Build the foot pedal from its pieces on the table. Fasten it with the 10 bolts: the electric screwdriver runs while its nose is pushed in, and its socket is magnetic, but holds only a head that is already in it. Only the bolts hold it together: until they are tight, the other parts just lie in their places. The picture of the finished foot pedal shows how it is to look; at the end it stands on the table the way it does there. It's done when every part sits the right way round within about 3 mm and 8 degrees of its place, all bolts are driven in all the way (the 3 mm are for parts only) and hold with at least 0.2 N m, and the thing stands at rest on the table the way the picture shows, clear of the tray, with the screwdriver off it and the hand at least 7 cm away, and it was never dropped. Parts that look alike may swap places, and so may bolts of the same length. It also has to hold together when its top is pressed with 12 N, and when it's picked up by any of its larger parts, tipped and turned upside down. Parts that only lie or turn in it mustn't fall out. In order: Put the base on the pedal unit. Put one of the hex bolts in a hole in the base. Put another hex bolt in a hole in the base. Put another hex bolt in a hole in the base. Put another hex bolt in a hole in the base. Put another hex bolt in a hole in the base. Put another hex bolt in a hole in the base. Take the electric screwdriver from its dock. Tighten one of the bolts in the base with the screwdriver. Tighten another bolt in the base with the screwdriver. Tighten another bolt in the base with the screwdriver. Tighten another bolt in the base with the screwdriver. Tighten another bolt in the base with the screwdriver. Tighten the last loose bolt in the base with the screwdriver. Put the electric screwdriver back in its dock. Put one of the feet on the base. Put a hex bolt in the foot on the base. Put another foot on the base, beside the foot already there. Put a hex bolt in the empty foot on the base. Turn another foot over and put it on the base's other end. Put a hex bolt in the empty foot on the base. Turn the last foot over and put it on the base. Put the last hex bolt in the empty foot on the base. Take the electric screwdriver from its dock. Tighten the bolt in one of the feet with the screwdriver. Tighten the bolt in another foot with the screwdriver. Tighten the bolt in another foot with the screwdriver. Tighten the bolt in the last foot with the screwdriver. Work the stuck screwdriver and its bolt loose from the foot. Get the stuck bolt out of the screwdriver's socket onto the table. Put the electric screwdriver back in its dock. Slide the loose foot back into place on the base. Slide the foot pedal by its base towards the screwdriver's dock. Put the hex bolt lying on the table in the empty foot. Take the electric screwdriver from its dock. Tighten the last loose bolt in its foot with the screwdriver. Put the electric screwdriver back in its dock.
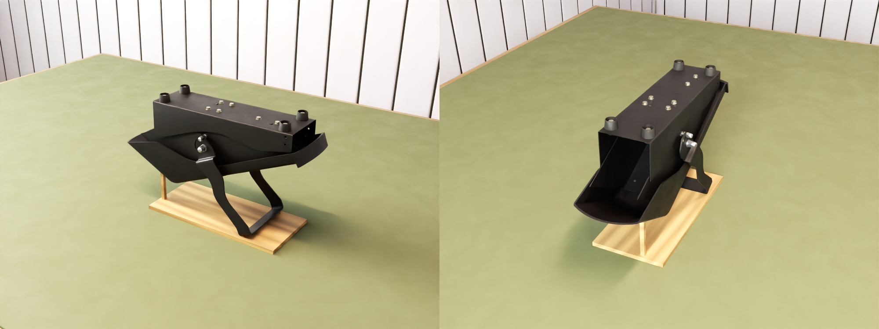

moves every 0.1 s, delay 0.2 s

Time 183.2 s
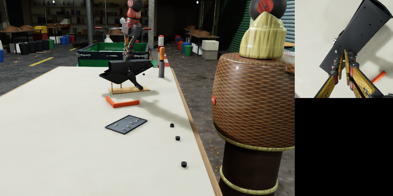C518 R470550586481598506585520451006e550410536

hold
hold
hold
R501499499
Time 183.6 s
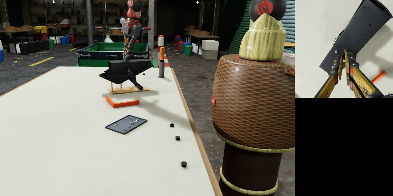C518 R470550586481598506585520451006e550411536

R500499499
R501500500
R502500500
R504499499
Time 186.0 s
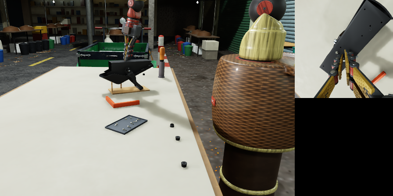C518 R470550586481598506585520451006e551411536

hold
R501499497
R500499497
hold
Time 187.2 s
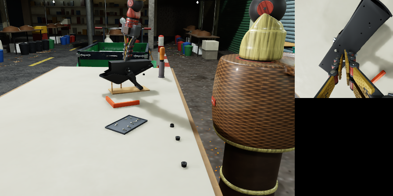C518 R470550585481598506585519451006e550411536

R499499501
hold
R500499501
R500499501
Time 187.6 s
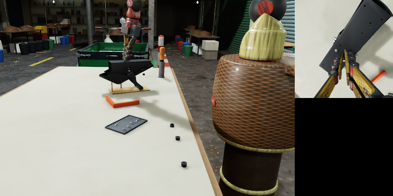C518 R469550585481598506585519451006e550411536

R500498502
hold
R502499501
R502499500
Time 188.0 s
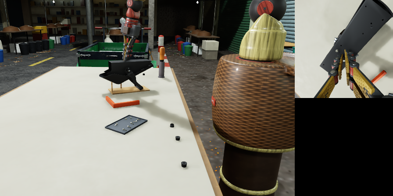C518 R469550586481598506585519451006e550411536

R502499500
R503499500
hold
R504499500
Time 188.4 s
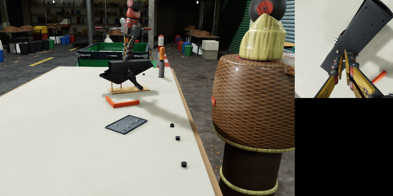C518 R469550586481598506585520451006e550411536

hold
hold
R503499499
R503499498
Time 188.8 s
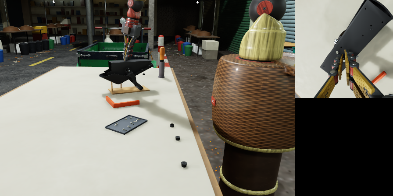C518 R470550587481598506585520451006e551411536

hold
R503499497
hold
hold
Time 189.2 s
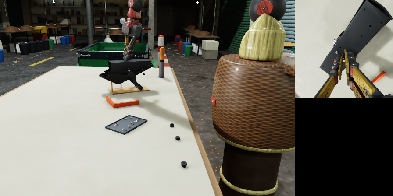C518 R470550586481598506585520451006e551411536

R501499498
R501499497
R500499497
R500499497
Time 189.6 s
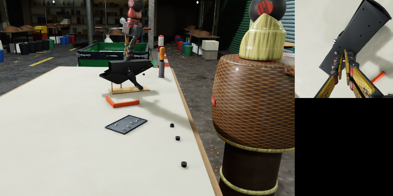C518 R471550586481598506585520451006e551411536

R500499497
hold
R499499497
hold
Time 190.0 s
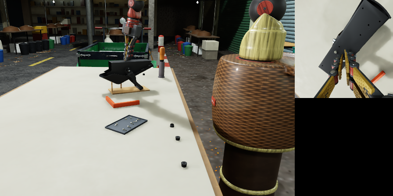C518 R471550585481598506585519451006e551411536

R498499497
hold
hold
R499499500
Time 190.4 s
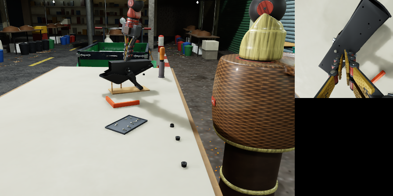C518 R470550585481598506585519451006e551411536

hold
R499499500
R499499501
hold
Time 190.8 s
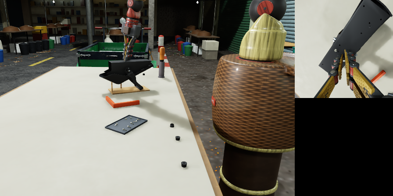C518 R470550585481598506585519451006e550411536

R499499501
hold
R501499501
R501498501
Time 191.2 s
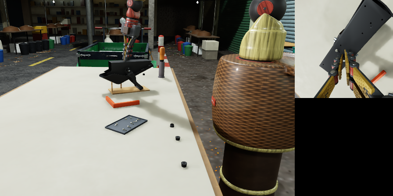C518 R469550585481598506585519451006e550411536

R501498501
R501498501
R502499501
R503499500
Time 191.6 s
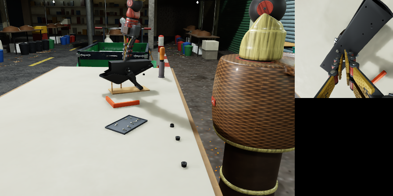C518 R469550586481598506585519451006e550411536

R504499499
hold
R503499497
R503499497
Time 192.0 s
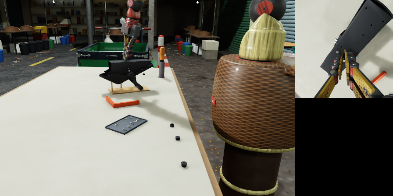C518 R470550586481598506585520451006e550411536

hold
R501499497
R499499497
R499499498500502500500
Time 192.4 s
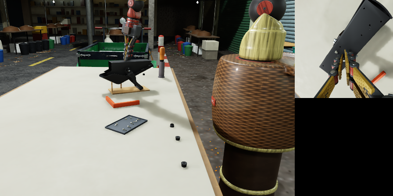C518 R470550586481598506585520451006e551411536

R500499500
R500499500500499500500
R500499499500496500500
R500499500
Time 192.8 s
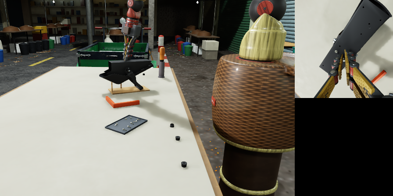C518 R470550585481598506584519449006e550411536

R501499500500500501500
R501499500500503501500
R501499499500503500500
hold
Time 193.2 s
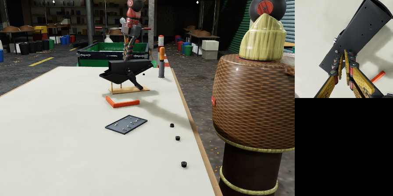C518 R470550586481598506586519452006e550411536

R501499500500497500500
hold
hold
R502499500501503500500
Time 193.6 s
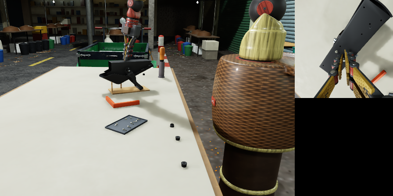C518 R470550586481598506585519451006e550411536

R502499499501504500500
R502499499501501500500
R502499499500497500500
R502499499500496500500
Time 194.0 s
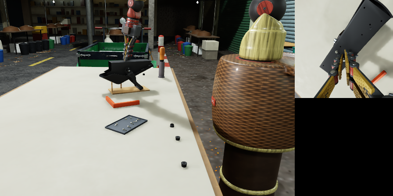C518 R470550586481598506584520450006e551411536

R501499498500499500500
R501499498500502499500
R501499497500504499500
R501499498500502500500
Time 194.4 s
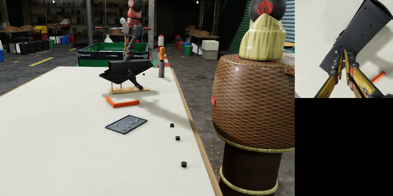C518 R470550586480598506586520452006e551411536

R500499498500498501500
R500499498500496500500
R499499499
R499499499500501500500
